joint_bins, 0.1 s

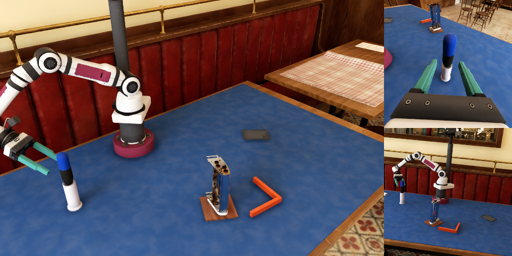R joints 139 55 76 3 121 -6, -161 -357 166, 88 -15 -45, -17 -99 0, 55. Camera 354 -1134 804, -8 85 -52, 100 9 0

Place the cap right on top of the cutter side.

129 128 126 127 129 128 176
